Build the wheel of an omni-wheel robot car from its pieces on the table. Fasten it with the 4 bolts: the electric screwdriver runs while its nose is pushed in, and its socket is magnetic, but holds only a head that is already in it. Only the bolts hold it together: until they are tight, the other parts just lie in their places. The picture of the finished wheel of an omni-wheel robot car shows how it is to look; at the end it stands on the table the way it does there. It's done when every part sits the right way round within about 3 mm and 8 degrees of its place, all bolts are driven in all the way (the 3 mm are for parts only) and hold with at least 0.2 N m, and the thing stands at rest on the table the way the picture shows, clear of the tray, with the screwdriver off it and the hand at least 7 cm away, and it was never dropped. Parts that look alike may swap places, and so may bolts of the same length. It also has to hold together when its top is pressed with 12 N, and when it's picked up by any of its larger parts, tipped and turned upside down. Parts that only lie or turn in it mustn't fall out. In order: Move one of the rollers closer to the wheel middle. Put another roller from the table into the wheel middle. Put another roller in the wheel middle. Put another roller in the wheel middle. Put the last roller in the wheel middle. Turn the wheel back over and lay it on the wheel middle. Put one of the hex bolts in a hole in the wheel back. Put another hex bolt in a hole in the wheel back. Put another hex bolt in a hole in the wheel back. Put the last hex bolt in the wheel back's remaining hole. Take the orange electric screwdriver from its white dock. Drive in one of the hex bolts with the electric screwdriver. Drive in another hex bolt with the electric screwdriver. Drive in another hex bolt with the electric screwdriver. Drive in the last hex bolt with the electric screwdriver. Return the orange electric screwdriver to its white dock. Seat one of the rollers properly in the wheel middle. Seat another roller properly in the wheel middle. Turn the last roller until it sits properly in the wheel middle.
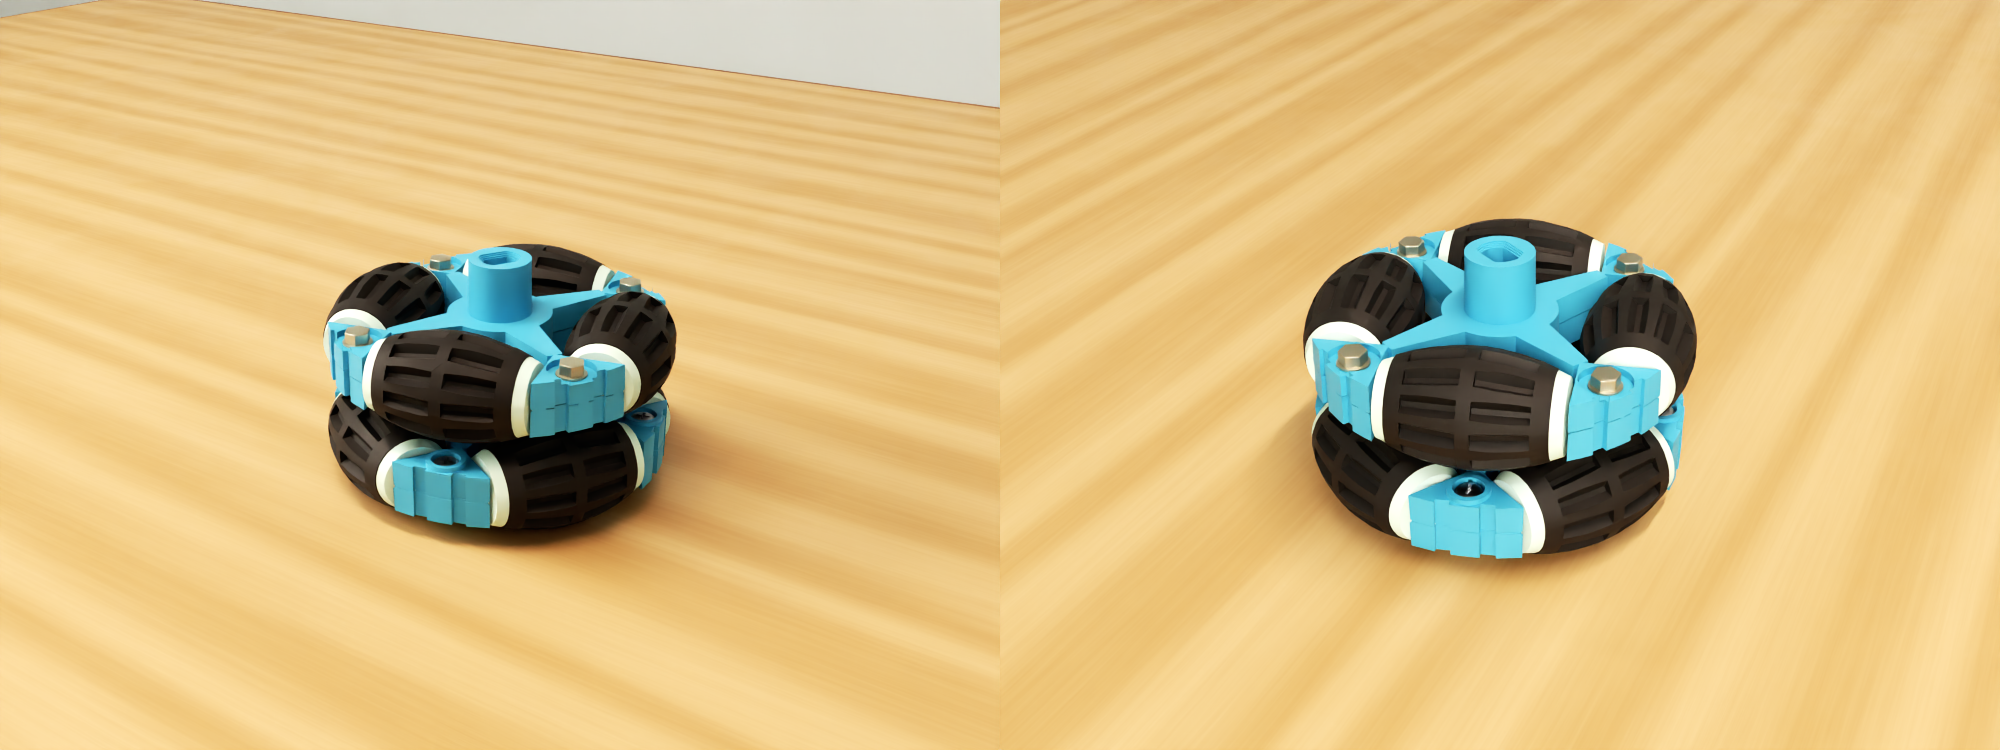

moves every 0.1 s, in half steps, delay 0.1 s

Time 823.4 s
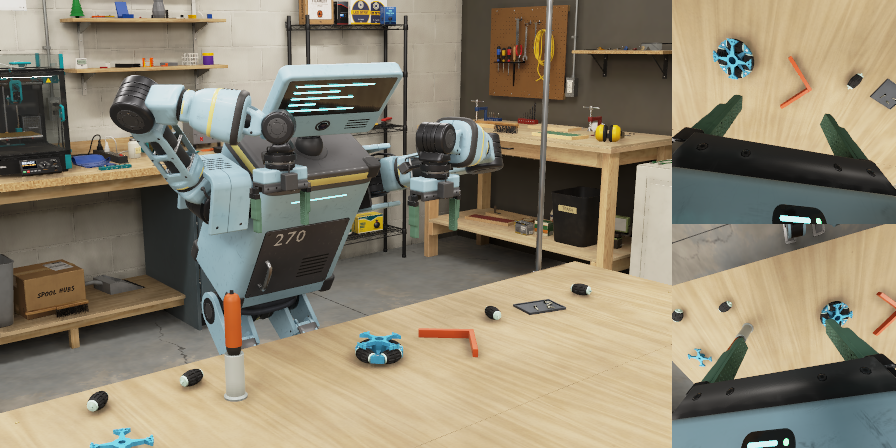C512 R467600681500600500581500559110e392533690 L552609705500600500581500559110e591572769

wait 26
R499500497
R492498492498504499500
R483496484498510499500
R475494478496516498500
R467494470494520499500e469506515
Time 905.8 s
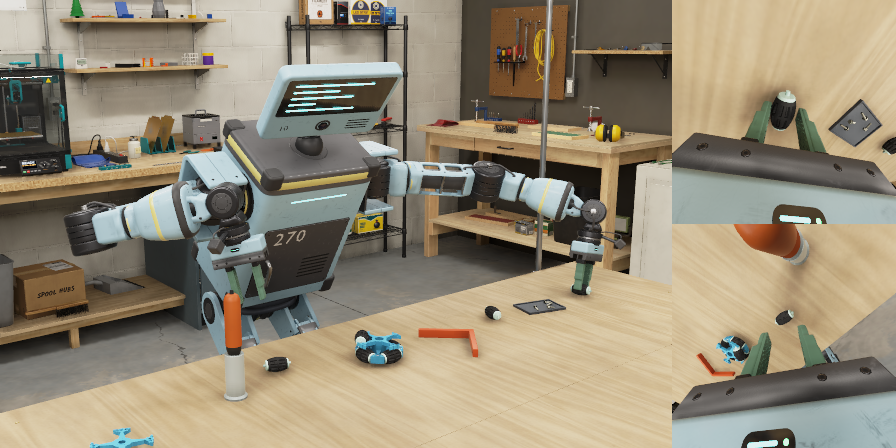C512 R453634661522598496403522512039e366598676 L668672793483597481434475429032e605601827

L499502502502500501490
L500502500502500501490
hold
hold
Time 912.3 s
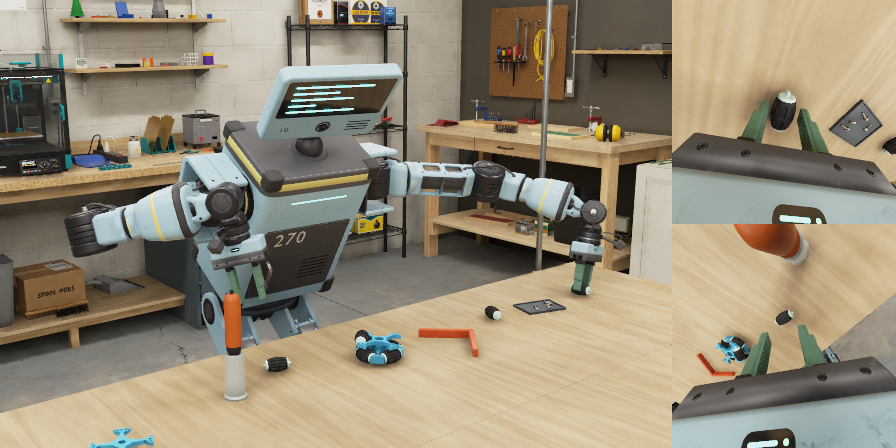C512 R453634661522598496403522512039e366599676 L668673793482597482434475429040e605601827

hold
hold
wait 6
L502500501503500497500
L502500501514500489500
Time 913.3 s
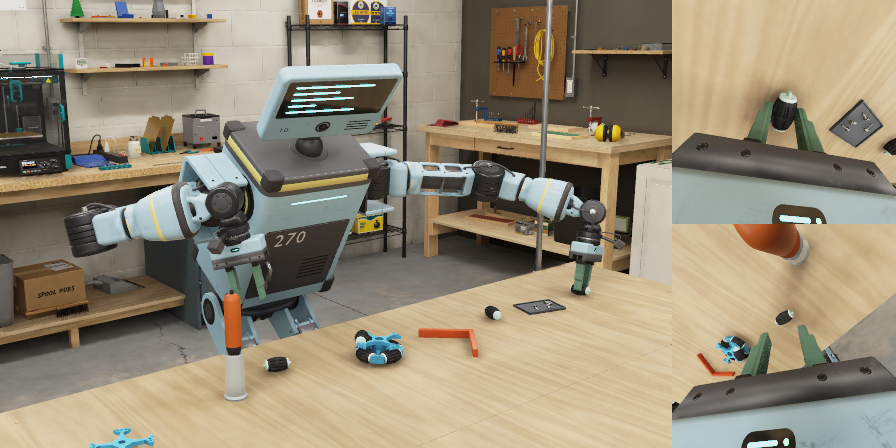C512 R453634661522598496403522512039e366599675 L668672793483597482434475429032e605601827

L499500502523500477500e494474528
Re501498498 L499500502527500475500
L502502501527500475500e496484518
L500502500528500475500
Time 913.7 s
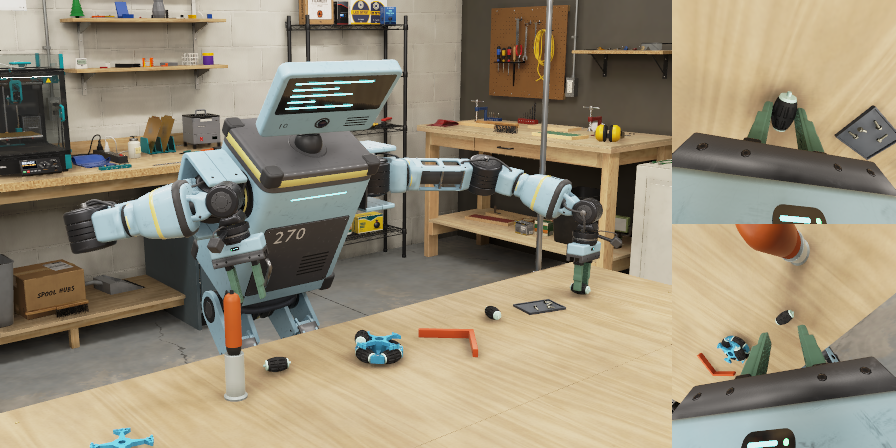C512 R453634661522598496403522512039e366598676 L668672794497600497432495426032e604597832

L502500501523500477500
L500502500519500482500
L500500500512500488515
L500500500506500496508
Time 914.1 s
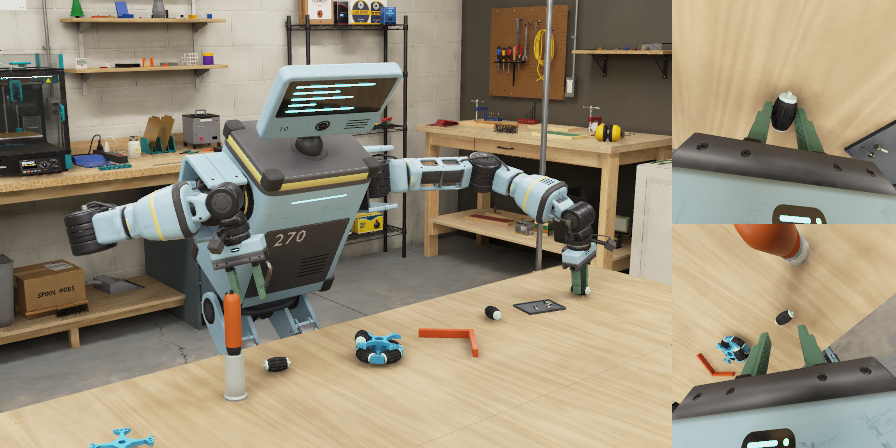C512 R452634661522598496403522512039e366598676 L668672794514598515434520428032e604595834

hold
hold
hold
hold
hold
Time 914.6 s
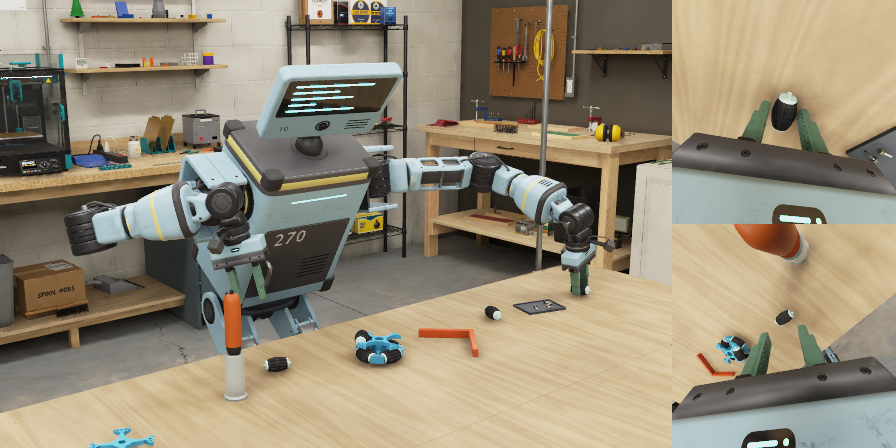C512 R453634661522598496403522512039e366598676 L668672794515597518434523428040e604595833

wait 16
L500500500497500501500
L497500501489500510500
L497500501480500520500
L499500502476500524500
L498500499474500524500
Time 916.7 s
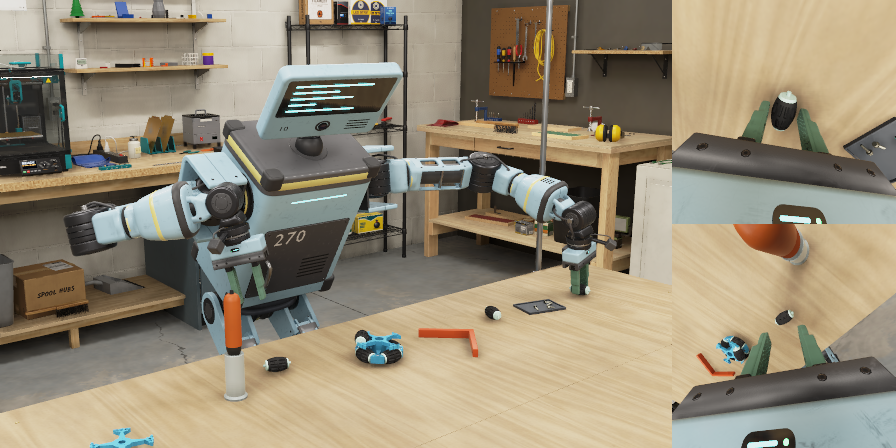C512 R452634661522598496403522512039e366598676 L668672794508599510433512427040e604595834

L499500497479500517500
L501500498487500510500
L500500500493500506500
hold
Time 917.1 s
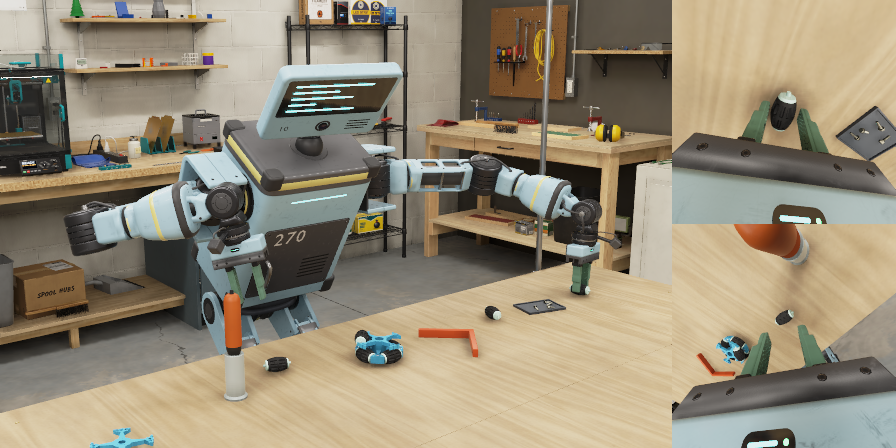C512 R453634661522598496403522512039e366598676 L668672794495600494432492427040e604597832

hold
L500500500500500500460
hold
hold
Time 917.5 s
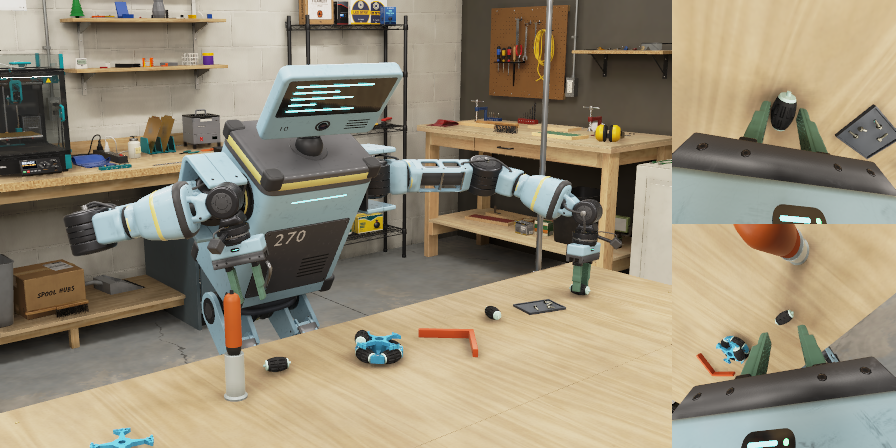C512 R452634661522598496403522512039e366598676 L668672794493600493432490427032e604597832

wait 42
L500494500
L500476500
L496456498500498500500
L484442491500496500500
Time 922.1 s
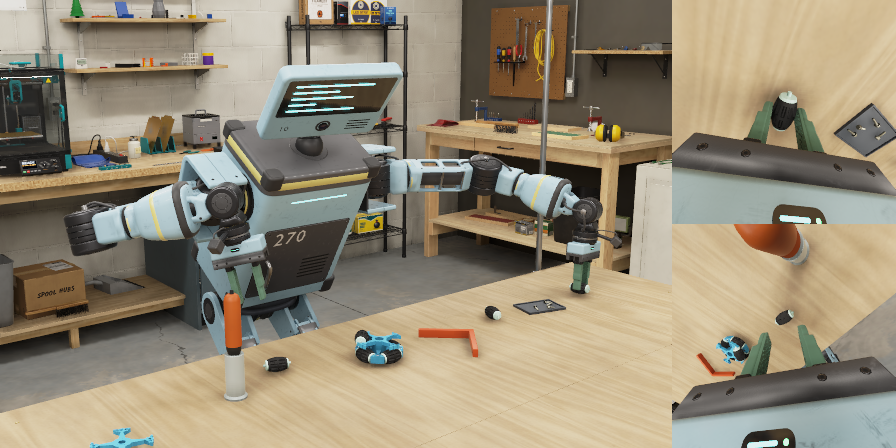C512 R453634661522598496403522512039e366598676 L668670794493600493433490427032e604597833

L468438479497494501500
L446448463497494501500
L428464451497492503500
L418482444497492503500
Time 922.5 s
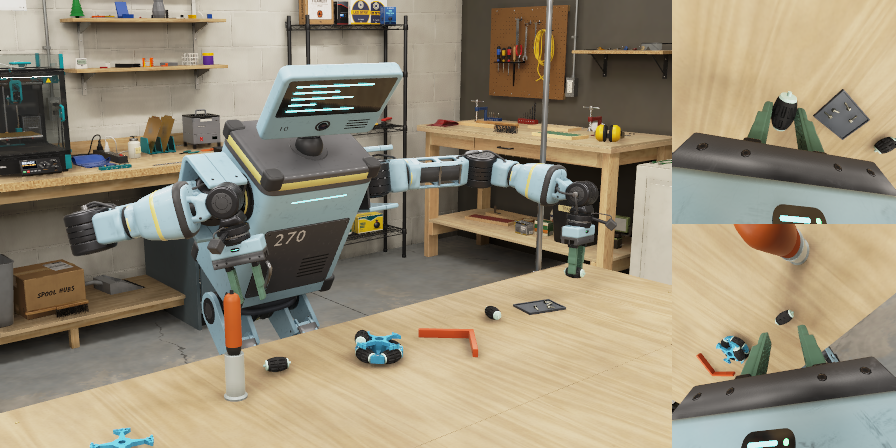C512 R453634661522598496403522512039e366598676 L661658789494599492435490424032e602593840

L415494441497492503500
L413498440497490503500
L413500440497490503500e498494505
Re503504497 L414502442494490504500
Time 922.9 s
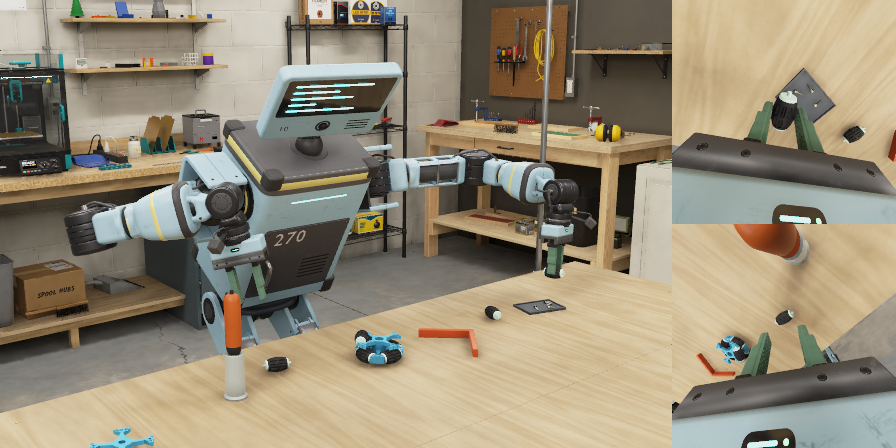C512 R452634661522598496403522512039e366598676 L642655776493599489441488420032e600594845

L415502441494490504500e502496495
Re503506499 L414500442496488505500
L414496436494488504500e507486479
Re503506497 L412504442496488505500
